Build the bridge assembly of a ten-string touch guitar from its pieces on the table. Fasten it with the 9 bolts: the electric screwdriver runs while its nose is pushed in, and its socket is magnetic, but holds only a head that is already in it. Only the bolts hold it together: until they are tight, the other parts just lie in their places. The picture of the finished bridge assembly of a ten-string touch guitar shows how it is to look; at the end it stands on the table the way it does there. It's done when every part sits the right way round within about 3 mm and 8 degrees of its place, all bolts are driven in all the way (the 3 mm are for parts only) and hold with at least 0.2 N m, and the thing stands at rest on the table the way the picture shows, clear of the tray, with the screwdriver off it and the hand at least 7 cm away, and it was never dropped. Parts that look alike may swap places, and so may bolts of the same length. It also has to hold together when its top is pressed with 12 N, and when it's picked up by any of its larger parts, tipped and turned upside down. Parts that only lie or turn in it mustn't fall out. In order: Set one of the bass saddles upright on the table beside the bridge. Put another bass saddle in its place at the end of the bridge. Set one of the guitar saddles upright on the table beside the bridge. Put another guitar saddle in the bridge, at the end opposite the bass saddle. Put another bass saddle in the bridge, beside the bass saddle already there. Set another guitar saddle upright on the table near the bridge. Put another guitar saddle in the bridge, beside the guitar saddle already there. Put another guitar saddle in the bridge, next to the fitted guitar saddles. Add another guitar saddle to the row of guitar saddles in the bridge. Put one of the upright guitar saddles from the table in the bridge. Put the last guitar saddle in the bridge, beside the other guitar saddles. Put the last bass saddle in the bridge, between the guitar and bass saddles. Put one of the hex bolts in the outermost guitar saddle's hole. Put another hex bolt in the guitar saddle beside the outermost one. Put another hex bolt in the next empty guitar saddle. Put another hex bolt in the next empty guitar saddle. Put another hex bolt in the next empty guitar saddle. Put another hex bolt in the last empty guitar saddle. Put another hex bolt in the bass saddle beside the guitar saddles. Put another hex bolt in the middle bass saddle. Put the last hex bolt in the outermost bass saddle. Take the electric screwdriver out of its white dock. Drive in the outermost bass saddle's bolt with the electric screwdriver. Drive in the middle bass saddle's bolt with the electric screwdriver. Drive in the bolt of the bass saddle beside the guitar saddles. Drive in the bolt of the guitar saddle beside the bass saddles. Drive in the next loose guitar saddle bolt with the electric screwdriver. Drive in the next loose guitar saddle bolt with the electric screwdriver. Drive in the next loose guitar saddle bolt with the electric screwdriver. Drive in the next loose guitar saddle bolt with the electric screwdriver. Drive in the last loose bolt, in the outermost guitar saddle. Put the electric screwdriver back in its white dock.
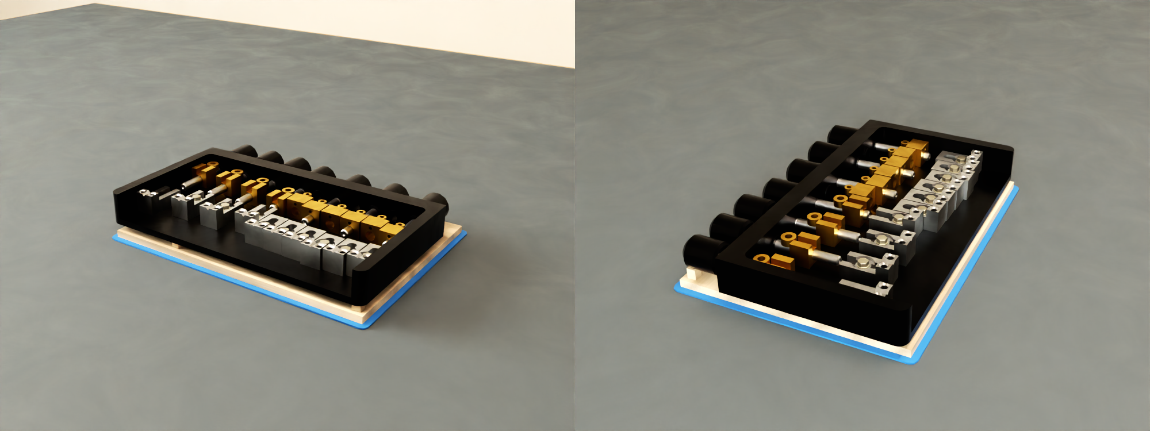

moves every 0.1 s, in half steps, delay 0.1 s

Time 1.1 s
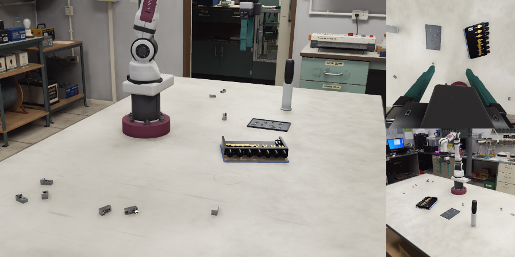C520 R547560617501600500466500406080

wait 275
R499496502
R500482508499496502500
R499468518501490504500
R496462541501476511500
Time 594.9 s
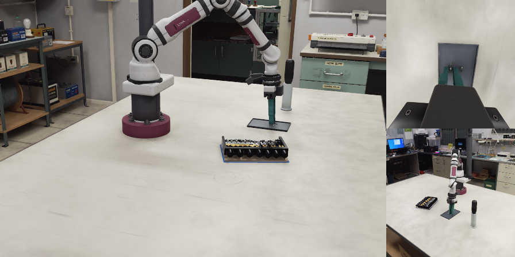C520 R577634642508600497461500408012

hold
hold
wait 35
R500492500
R499478502
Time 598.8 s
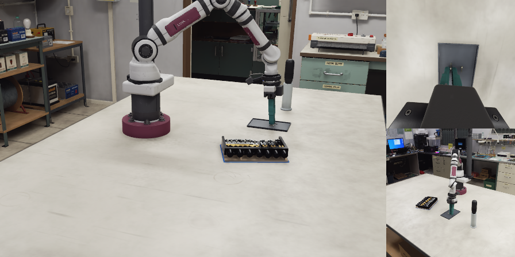C520 R577634642508600497461500408006

R501460496504504501500
R504440487511510503500
R504432472521520506500
R504436451532532512500
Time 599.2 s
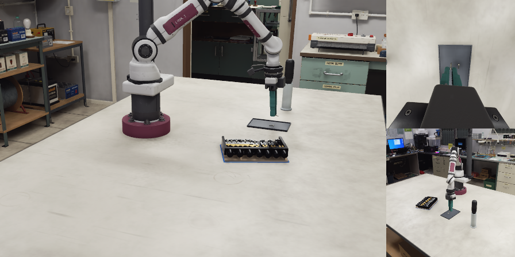C520 R578623640507600502456505410006

R503446434540542514500
R503458428543546515500
R502470423545546516500
R503480421545546516500
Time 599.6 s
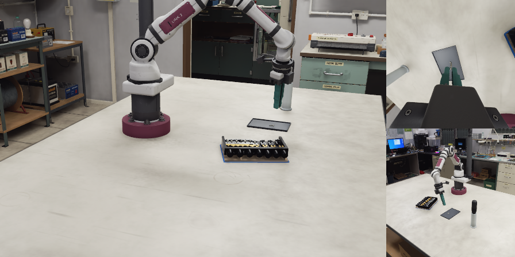C520 R578613625502595530430523432006

R499486420547546518500
R496492417547544518500
R494498417547542518500
R489504417547542518500
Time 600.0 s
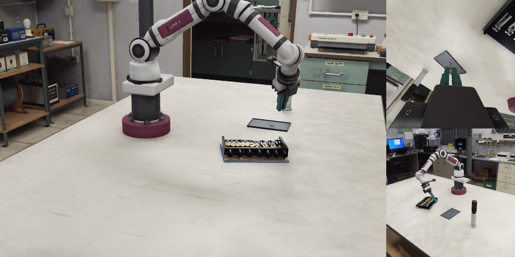C520 R578610608505580560410529469006

R485506418549542519500
R483508420551540519500
R481510423551536518500
R480514429547532516500
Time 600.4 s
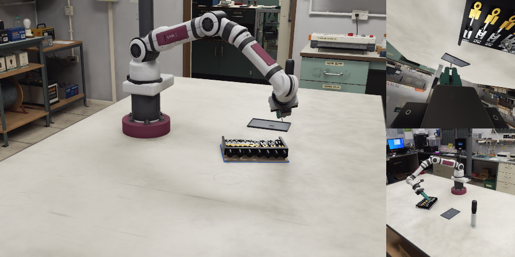C520 R574611590517555582402520507006

R479518437543528515500
R481522446540522512500
R485526460533516510500
R489528474521510506500
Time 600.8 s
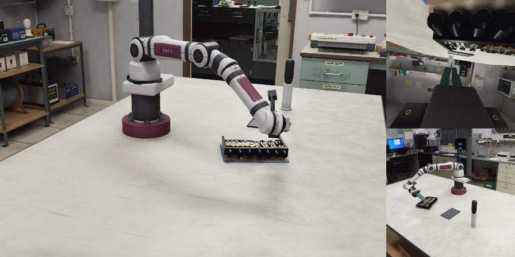C520 R570615578529530591404505529006

R493524488511506503500
R497514495
hold
hold
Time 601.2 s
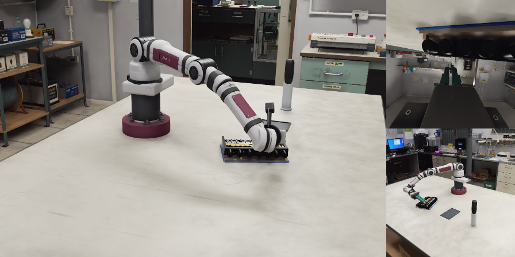C520 R569618575532524592405500533006

hold
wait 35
R496504501
R482514505
R466524509
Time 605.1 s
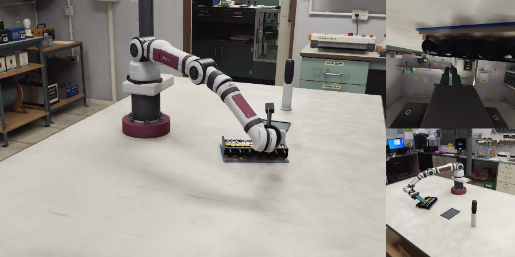C520 R568619575532524592405500533006

R454526513
R458522514
R474512511
hold
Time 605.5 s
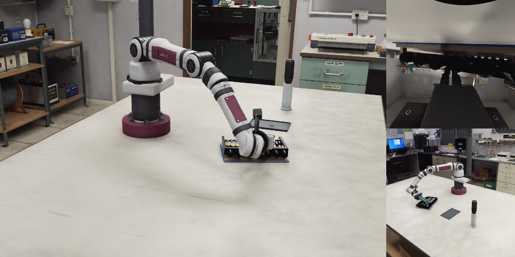C520 R560624577532523592406500533006

hold
hold
hold
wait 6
R500500500498500501500
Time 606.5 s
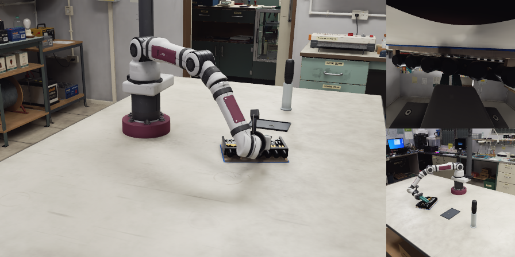C520 R559624578531524592405500532006

R500500500493500502500
hold
hold
hold
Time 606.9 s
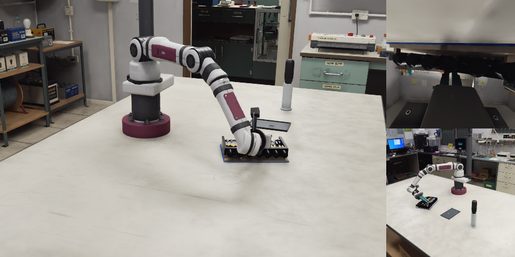C520 R559624578531527591405500532006

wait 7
R500504500
R500508500
R500510500
R500508500
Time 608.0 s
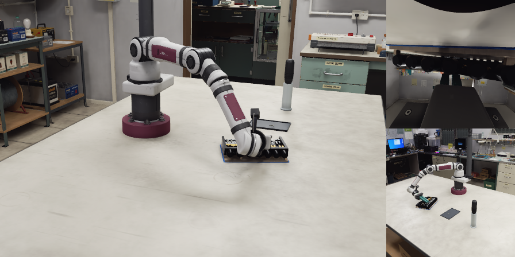C520 R559625578531527591405500532006

hold
hold
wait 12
R500500500500500500514
R500500500500500500504
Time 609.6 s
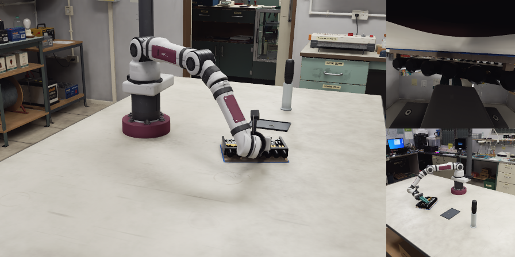C520 R559626578531527591405500532006

hold
hold
hold
hold
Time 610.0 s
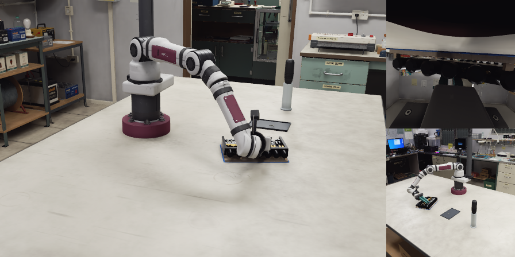C520 R559626578531527591405500532010

R501492498498500499500
R499478496497498495500
R501470498489492486500
R508472509480484471500
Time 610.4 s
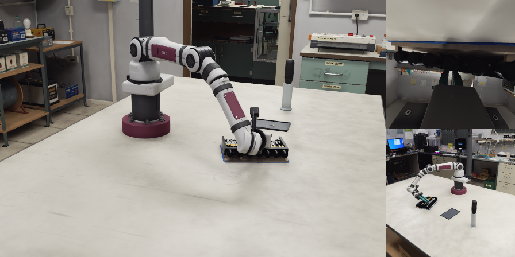C520 R559623578531528591405503531010

R513476521471476458500
R513482525466472452500
R515488527465468450500
R515490526467464450500
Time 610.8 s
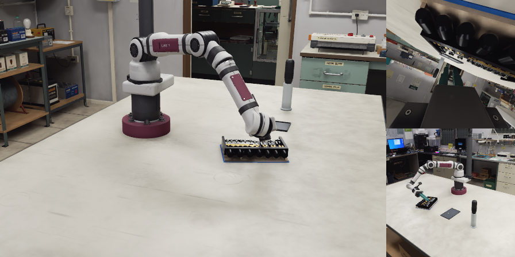C520 R562619582525539588408538510010

R515492526469462451500
R515494527469460451500
R517494528470460453500
R517496528472458454500
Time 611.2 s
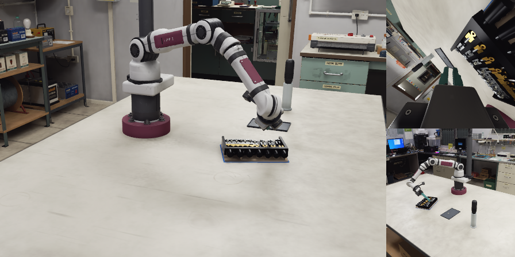C520 R565617588517552584431567473010

R515496527472456454500
R514496529474454455500
R514498529476452455500
R512498531475450457500
